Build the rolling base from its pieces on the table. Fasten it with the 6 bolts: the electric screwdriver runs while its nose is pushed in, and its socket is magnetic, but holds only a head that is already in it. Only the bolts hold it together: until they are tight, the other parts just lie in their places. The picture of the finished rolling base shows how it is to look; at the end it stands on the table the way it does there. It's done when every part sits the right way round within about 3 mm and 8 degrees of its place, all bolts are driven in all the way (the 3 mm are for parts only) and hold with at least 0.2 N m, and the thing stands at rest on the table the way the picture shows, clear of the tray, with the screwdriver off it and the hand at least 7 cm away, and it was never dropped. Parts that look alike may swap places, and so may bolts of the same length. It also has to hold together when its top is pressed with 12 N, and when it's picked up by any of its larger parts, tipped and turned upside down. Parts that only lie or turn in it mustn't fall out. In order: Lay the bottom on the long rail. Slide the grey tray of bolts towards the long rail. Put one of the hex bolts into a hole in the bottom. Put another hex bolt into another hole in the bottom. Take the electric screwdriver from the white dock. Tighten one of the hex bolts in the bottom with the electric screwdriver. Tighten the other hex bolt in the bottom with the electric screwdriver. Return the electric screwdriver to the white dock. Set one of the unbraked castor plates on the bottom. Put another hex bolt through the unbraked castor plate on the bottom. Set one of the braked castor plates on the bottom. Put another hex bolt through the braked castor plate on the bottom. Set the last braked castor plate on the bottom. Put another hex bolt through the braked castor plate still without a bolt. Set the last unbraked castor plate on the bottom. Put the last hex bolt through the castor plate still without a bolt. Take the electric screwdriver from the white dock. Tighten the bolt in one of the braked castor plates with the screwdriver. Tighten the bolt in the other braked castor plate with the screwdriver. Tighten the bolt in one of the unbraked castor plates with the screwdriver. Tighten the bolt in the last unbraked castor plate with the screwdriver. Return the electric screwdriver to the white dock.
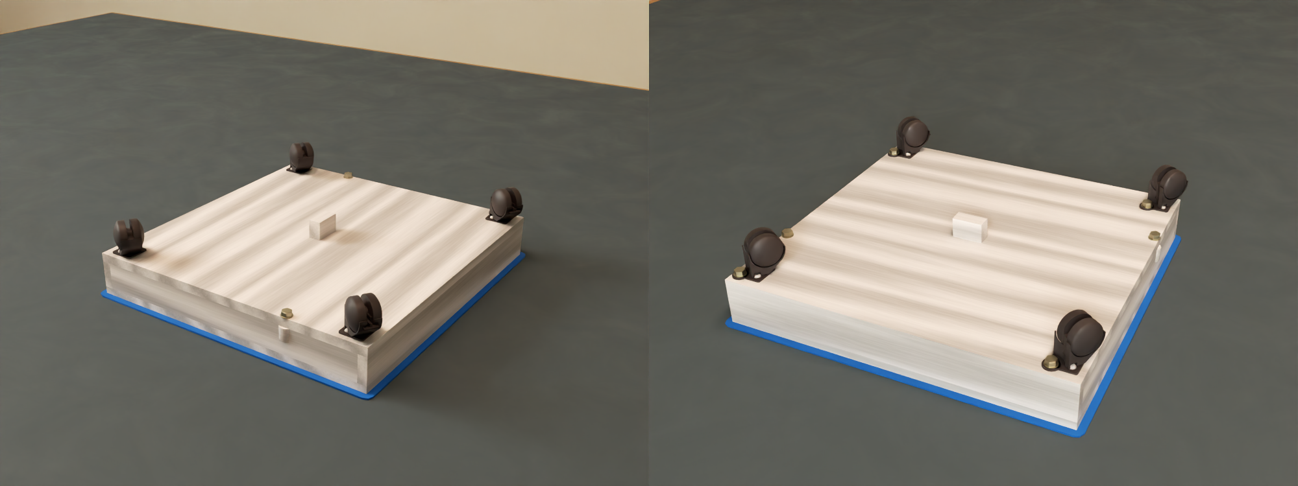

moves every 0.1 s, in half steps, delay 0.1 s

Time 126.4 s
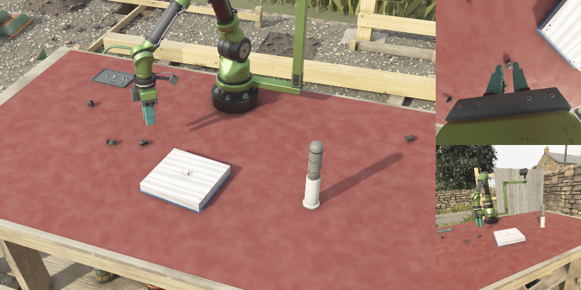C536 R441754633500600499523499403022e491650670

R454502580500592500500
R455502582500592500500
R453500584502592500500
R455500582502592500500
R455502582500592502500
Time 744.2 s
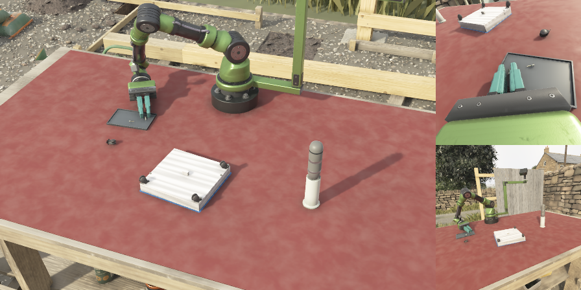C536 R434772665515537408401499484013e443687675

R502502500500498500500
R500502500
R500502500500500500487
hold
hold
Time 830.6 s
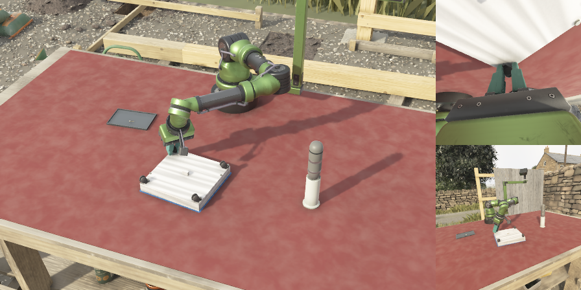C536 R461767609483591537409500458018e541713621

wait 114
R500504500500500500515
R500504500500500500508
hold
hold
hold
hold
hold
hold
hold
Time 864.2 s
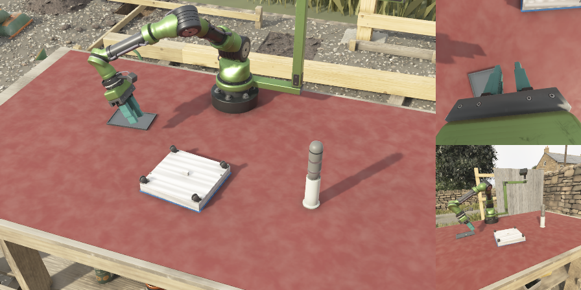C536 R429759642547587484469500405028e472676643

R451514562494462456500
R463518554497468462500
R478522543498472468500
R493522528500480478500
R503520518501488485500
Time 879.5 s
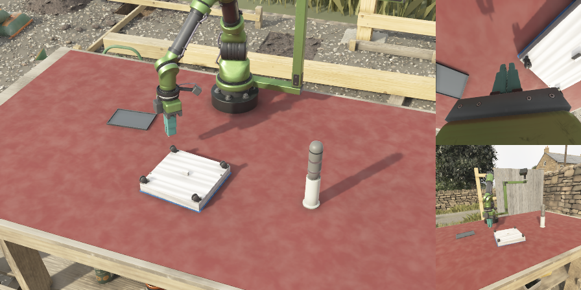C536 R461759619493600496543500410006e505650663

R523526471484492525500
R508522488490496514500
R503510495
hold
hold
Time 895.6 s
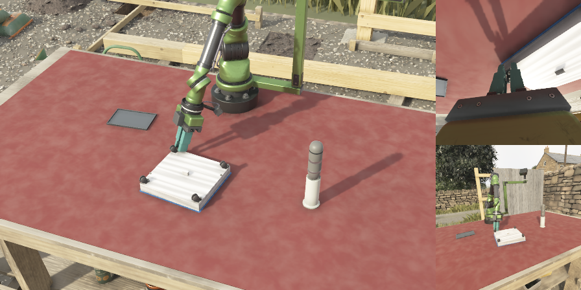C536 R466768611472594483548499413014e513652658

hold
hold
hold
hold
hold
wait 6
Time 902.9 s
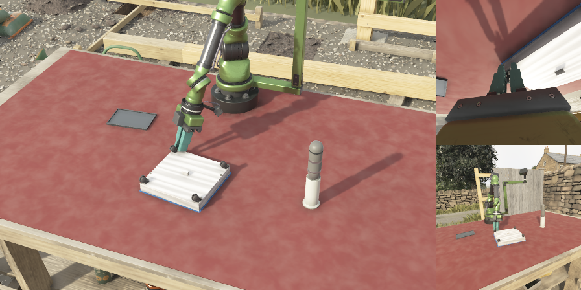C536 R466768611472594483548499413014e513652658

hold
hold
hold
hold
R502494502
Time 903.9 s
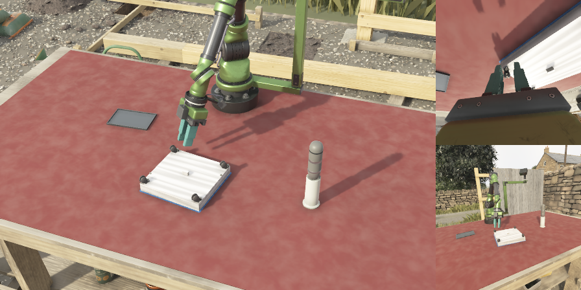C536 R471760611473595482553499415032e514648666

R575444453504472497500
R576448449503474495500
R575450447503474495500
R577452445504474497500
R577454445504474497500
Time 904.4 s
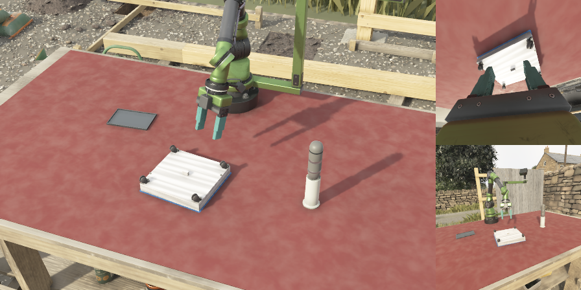C536 R491744598481596479572499431062e515646674

R575456447504472497500
R577458447504472497500
R579458446504474497500
R579456446504474497500
R580458448504472497500
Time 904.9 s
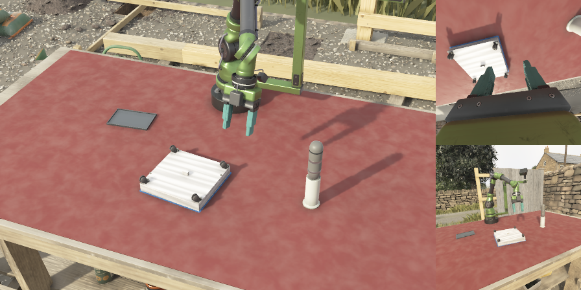C536 R513732583489597479588500452062e520648668

R580460448504472497500
R580460448504472497500
R580460450504472497500e532530455
R582462452504472499500
R584464451504470499500
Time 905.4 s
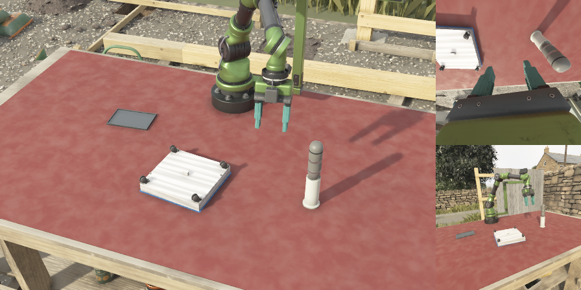C536 R535720568496598481597499477062e527655656

R584468449504470499500
R577482455504470499500
R568494463504472499500
R554506471502476500500
R531520482500482500500
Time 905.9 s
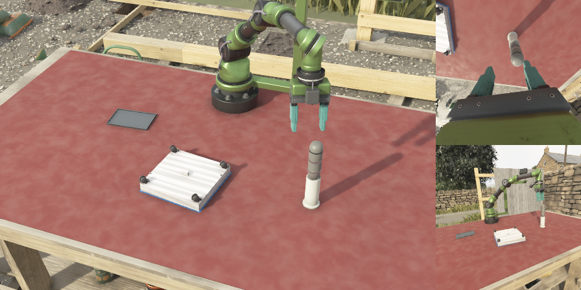C536 R557713556501599485600500506062e535672638

R515522491500490500500
R505512495
hold
R500500500500500498500
hold
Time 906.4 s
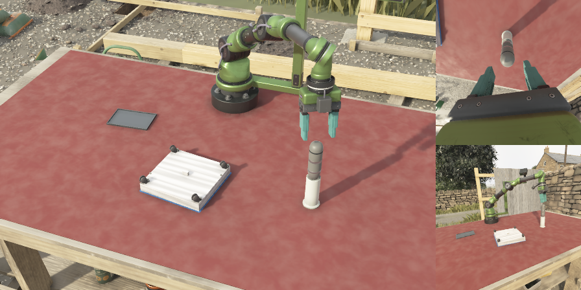C536 R561717554502599486599500514062e537678633

hold
hold
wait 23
R500500500500500500494
R498522500
R498554500
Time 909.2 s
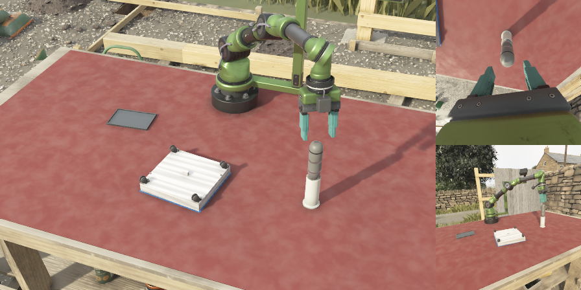C536 R561719554503599486599499515062e537676634

R500566500500500500504
R500562500
R500554500
R500548500
R500540502
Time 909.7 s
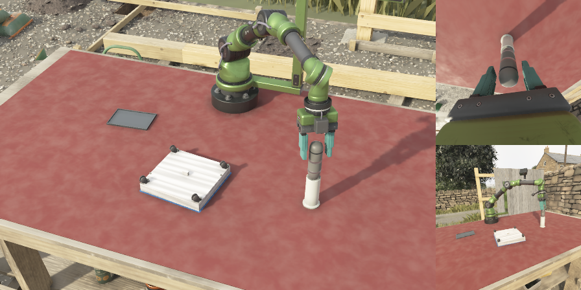C536 R561734553503599486599499515056e537675636

R500534502
R500520500
R500508500
hold
R500500500500500500460
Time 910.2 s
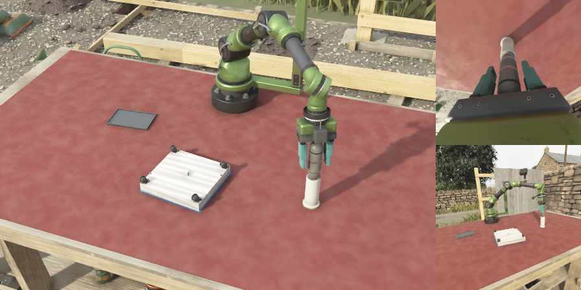C536 R561740554503599486599499514056e537675636

R500500500500500500460
R500500500500500500460
hold
R500500500500500500460
R500500500500500500490
R500500500500500500490
R500500500500500500490
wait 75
R500498500
R500492500
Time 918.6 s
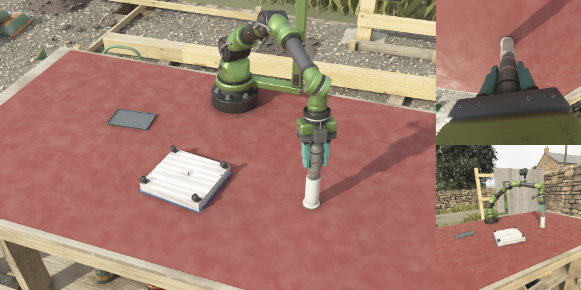C536 R561740554503599486599499514039e537675636

R500484498
R500468498
R500454500
R500446500
R500444498
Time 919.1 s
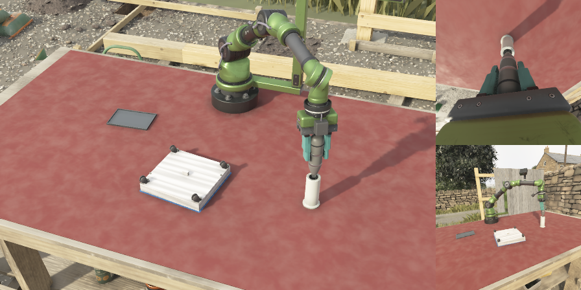C536 R561733554503599486599499514039e537675636

R500444498
R500444500
R498446500
R496446499
R475448499
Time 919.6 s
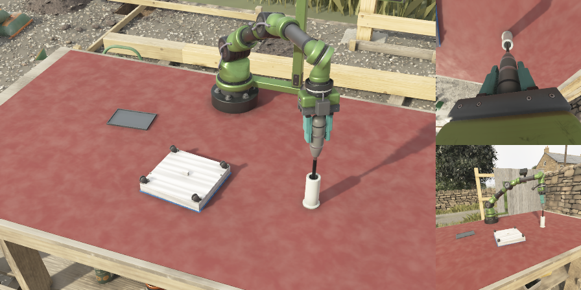C536 R561718554503599486599499514039e536676634

R449450500
R420468497
R404492496
R398506497
R395510496
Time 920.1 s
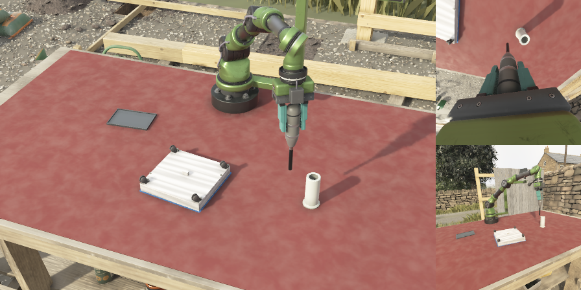C536 R542710553503599486599499514039e529672635

R395512496
R395512496
R395512496
R395514496
R397514495
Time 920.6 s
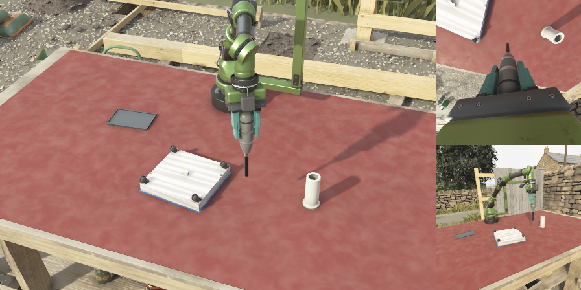C536 R512714552503599486599499515039e516667637

R397518495
R404522496
R412528496
R438532497
R467532498
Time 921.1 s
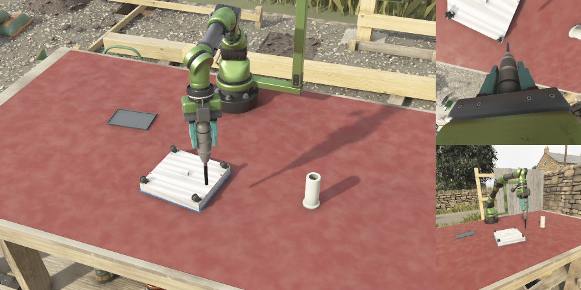C536 R486721551503599486599500514039e505670634

R490520500
hold
hold
hold
hold
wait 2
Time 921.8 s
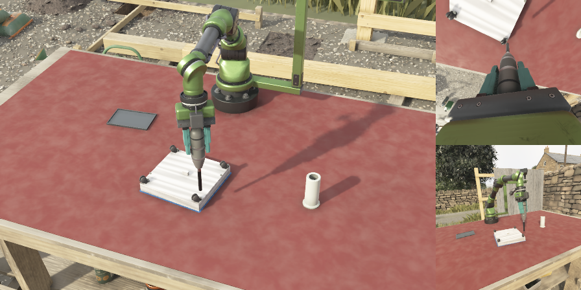C536 R484725551502599486599500514039e503671634

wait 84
R500502502
R499508506500502500500
R499514506500504500500
R500518502500504500500
R500518500e510502498
R500516502500504500500
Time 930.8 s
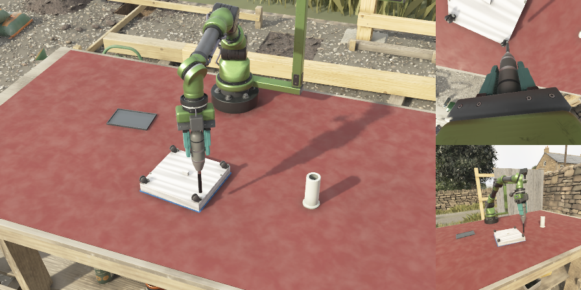C536 R484728552502599486599500512039e503670635

R500512500
R500508500500502500500
R500506500500502500500
R498502500
hold
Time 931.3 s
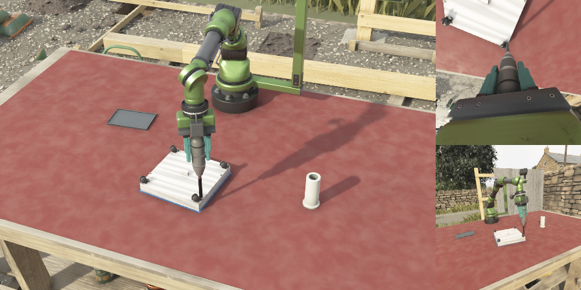C536 R484732552502599486600500510039e505670634

R498498498
hold
hold
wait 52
R500500500
R498502500
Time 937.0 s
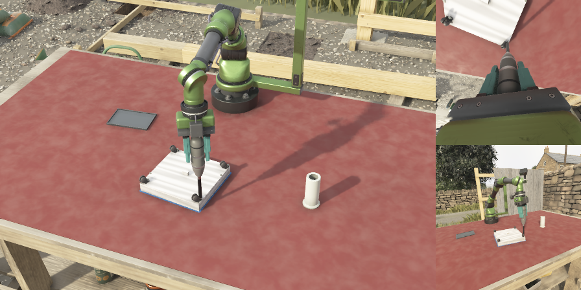C536 R483732552502599486600500510039e504670634

R498504500
R500502500
hold
R500500500
hold
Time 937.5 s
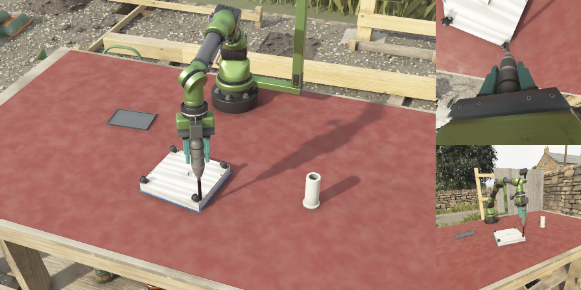C536 R483733552502599486600500510039e504670634

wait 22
R500506500
R500510500
R500510500
R500510500
R500512500
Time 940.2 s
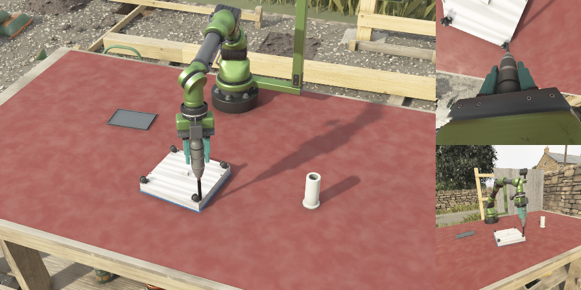C536 R483734552502599486600500510039e504670634

hold
R502512500
hold
R500512500
hold
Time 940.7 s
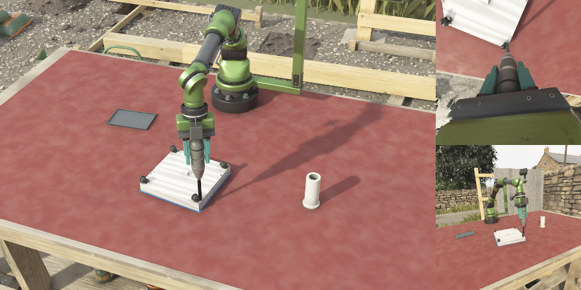C536 R483734552501599486600500510039e505670634

R500514500
hold
hold
hold
hold
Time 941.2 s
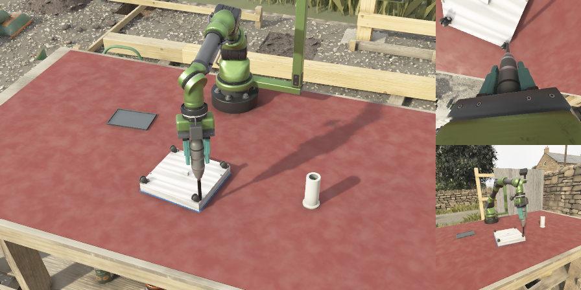C536 R483734552502599486600500510039e504670634

hold
hold
hold
Re486500501
hold
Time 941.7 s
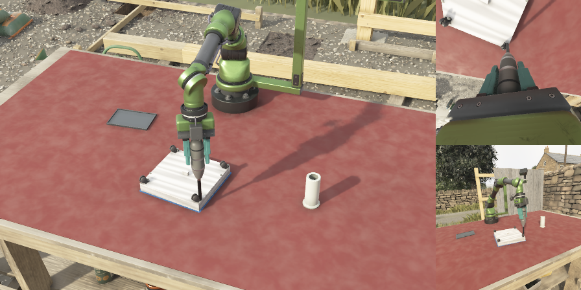C536 R483734552502599486600500510039e504670634

hold
hold
R502514500
hold
hold
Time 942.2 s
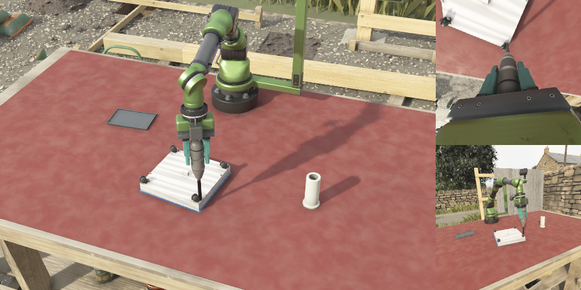C536 R483735552502599486600500509039e503670635

R500514500
hold
R500516500
hold
hold
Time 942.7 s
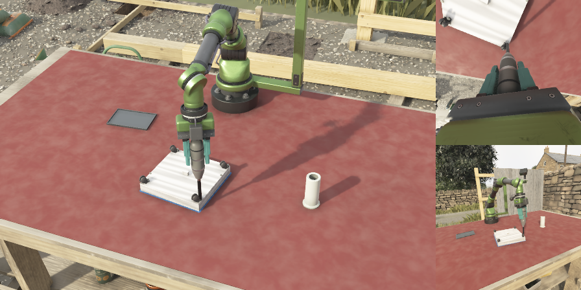C536 R483735552502599486600500510039e503670635

hold
hold
hold
hold
hold
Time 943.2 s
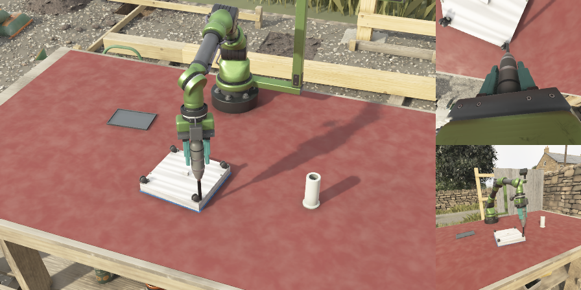C536 R483735552502599486600500510039e503670635

hold
hold
hold
hold
hold
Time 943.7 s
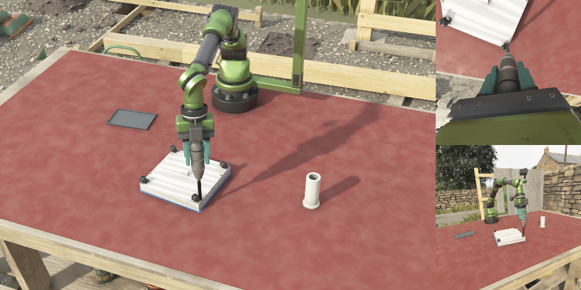C536 R483735552502599486600500510039e503670635

hold
hold
hold
R502514500
hold
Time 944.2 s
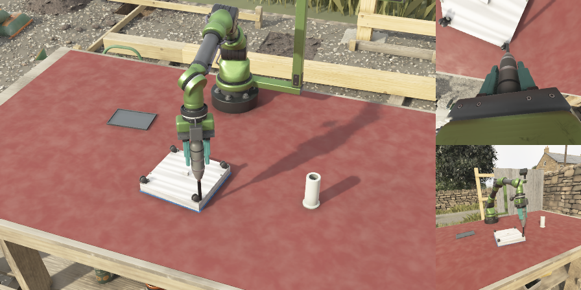C536 R483735552502599486600500510039e503670635

hold
hold
hold
hold
hold
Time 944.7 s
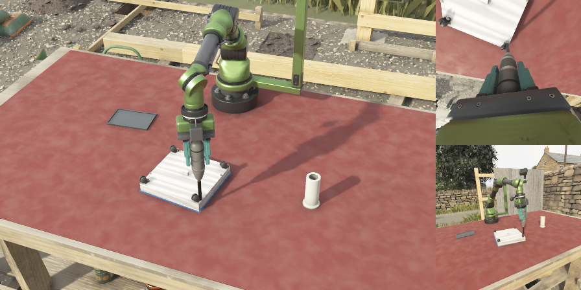C536 R483735552501599486600500510039e503670635

hold
hold
hold
hold
hold
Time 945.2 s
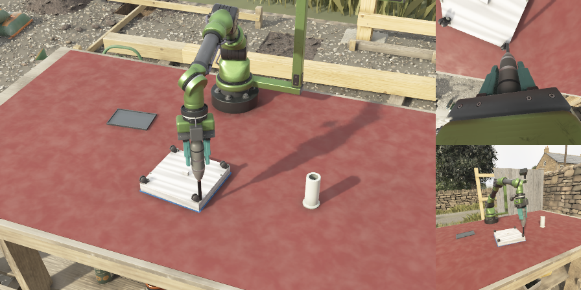C536 R483735552502599486600500510039e503670635

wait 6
Re476502503
hold
hold
hold
hold
hold
